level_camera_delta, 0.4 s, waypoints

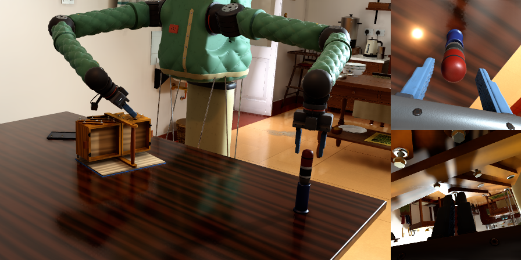R -225 449 1794, 61 70 36, -49 -2 87, 6. L 371 429 1356, 0 100 0, 93 0 -38, 59. Camera 631, 1 27 96, 100 -5 0

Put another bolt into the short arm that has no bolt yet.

R499502499500500500494 L500499500
